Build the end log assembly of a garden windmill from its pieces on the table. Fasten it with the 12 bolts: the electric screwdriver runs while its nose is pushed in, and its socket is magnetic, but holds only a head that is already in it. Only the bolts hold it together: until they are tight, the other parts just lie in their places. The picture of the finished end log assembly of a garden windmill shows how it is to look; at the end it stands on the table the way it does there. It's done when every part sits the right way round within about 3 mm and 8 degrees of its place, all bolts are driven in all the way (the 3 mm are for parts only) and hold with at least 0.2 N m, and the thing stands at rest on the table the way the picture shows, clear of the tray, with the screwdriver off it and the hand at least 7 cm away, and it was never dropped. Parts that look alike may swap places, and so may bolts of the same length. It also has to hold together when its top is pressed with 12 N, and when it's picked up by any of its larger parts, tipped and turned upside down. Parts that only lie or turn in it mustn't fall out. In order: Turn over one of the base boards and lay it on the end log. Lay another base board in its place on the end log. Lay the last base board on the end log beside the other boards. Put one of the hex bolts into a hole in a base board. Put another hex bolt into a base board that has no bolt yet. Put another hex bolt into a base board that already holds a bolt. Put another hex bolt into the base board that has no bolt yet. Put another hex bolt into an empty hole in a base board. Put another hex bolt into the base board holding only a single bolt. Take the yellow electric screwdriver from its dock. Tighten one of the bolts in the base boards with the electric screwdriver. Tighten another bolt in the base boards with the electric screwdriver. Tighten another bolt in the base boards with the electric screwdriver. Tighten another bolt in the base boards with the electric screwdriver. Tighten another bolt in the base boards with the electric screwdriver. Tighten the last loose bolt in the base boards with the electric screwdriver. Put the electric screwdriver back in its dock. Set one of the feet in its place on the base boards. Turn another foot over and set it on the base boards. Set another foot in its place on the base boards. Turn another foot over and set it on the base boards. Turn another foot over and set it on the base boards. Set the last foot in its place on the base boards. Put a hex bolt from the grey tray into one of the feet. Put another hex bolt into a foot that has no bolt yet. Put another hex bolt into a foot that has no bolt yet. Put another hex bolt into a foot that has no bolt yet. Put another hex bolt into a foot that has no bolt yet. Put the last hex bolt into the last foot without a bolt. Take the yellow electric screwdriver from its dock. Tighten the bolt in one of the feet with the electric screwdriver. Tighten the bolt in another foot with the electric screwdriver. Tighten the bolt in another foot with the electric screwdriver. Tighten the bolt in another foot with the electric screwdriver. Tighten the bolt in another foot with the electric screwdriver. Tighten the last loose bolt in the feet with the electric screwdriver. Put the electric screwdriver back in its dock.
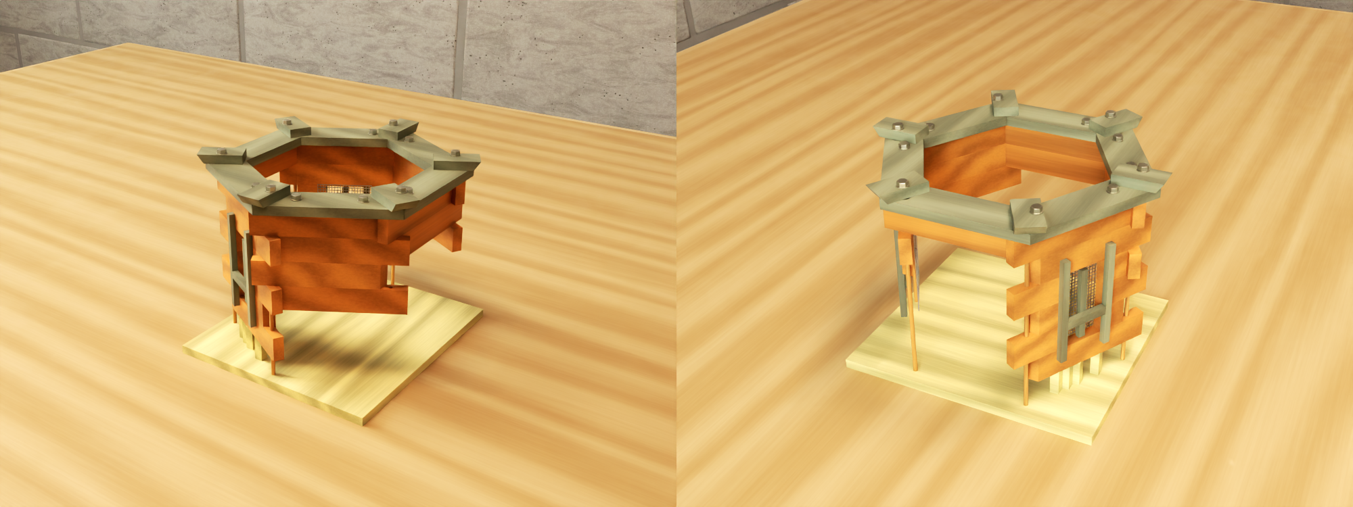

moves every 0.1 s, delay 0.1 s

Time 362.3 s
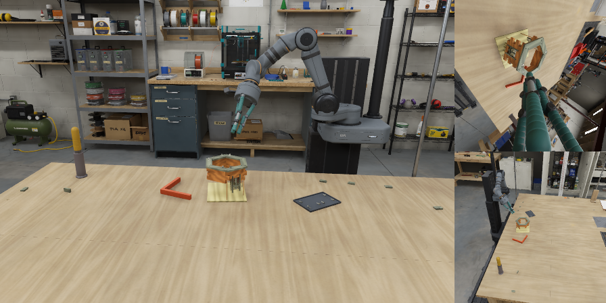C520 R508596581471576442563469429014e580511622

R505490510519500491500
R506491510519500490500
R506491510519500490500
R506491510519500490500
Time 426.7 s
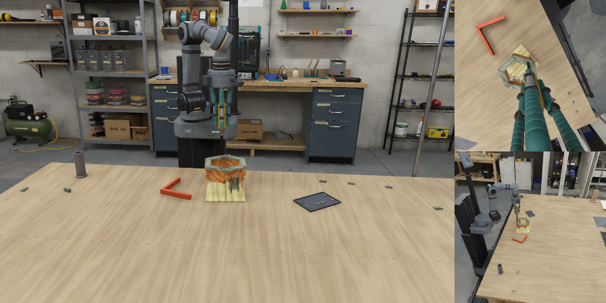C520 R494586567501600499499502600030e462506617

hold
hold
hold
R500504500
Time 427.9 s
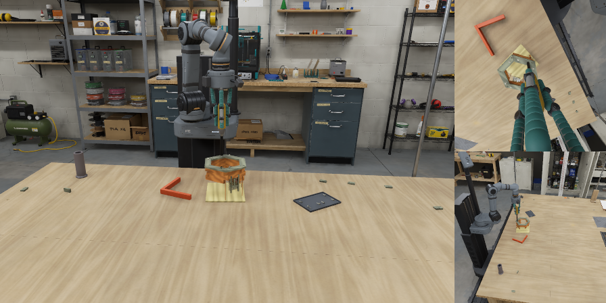C520 R494587567501600498499502600030e462506617

R500507500
hold
R500507499
R500507499
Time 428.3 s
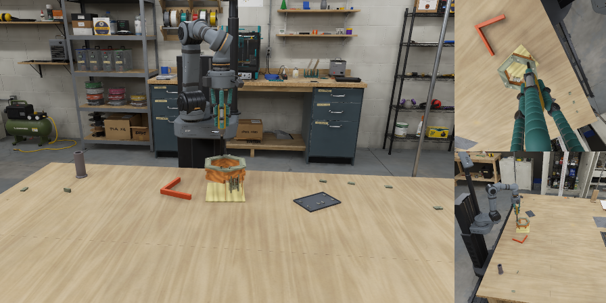C520 R494587567501600498499502600030e462506618

hold
R500508500
hold
hold
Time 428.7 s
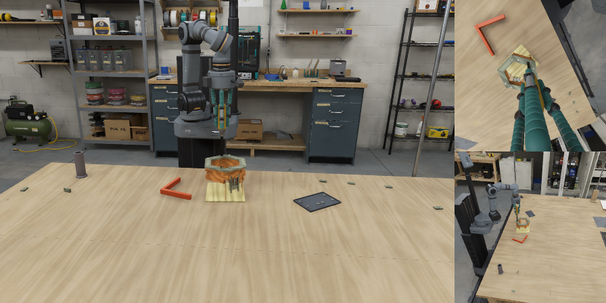C520 R494587567501600498499502600030e462506617

hold
hold
hold
hold
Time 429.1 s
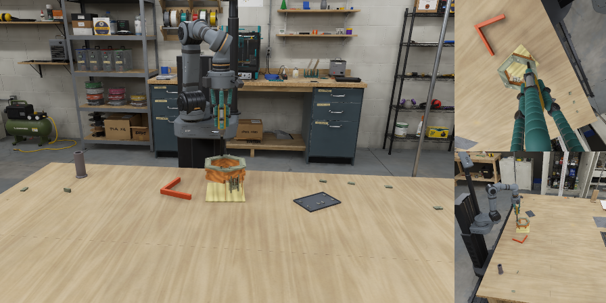C520 R494587567501600498499502600030e462506618

hold
R500507500
R500508500
hold
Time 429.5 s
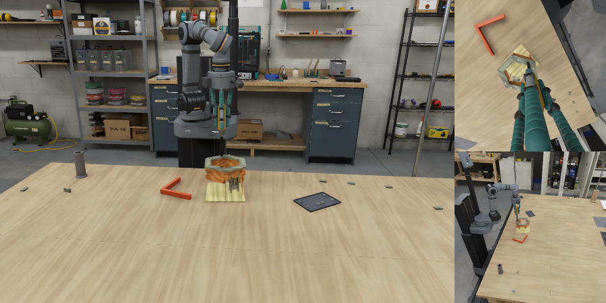C520 R494588567501600498499502600030e462506617

hold
hold
hold
hold
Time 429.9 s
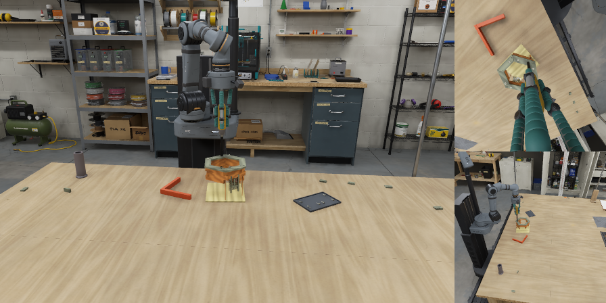C520 R494588567501600498499502600030e462506617

hold
hold
hold
hold
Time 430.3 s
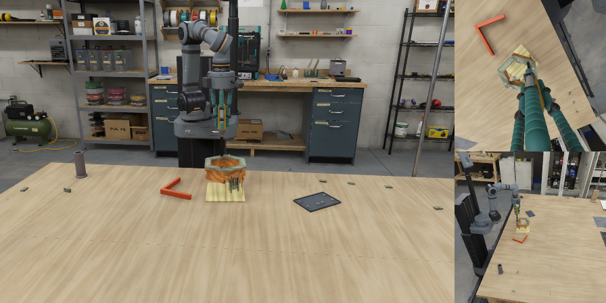C520 R494588567501600498499502600030e462506617

hold
R500507499
R500503499
R501499499500500501500
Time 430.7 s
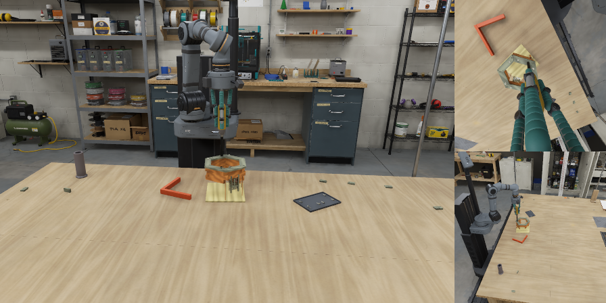C520 R494588567501600498499502600030e462506617

R506499502498500505500
R512501506495500510500
R516502508493500513500
R517503508493500514500
